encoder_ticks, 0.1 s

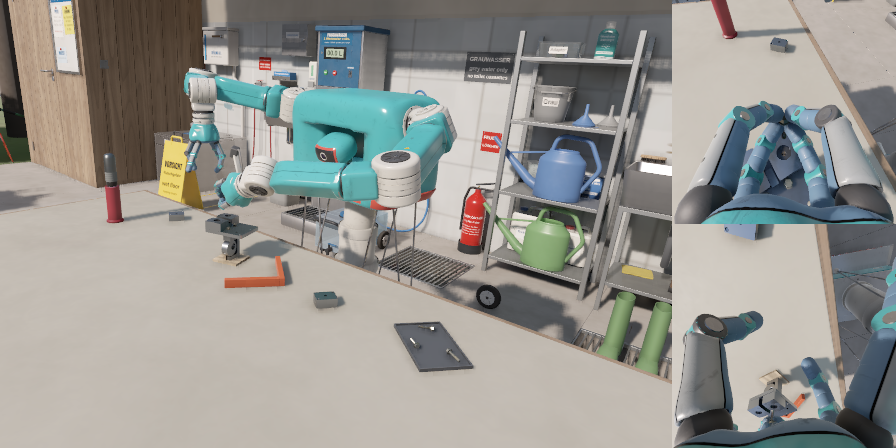R joints 85 71 -70 121 99 -88 -57, 395 -248 180, 0 1 -100, -58 81 1, 54, tips 0 -33 123, 96 0 109, 0 34 123, -96 0 108. L joints 70 42 -70 95 -53 35 -102, 454 -37 149, -8 -89 -44, -73 -25 64, 6, tips 0 10 123, 10 0 123, 0 -9 123, -10 0 123. Torso joints 374. Base. Camera 1041 986 470, -66 -69 -31, -73 68 6
3014,2857,1252,3427,3178,1048,1398,54,0,-33,123,96,0,109,0,34,123,-96,0,108,2850,2522,1247,3127,1440,2446,887,6,0,10,123,10,0,123,0,-9,123,-10,0,123,374,0,0,2048

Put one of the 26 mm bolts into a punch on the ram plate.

3014,2857,1252,3427,3179,1048,1397,54,0,-34,123,96,0,108,0,34,123,-96,0,109,2845,2518,1246,3124,1437,2442,884,0,0,7,121,4,0,120,-1,-2,119,-3,0,119,374,0,0,2048
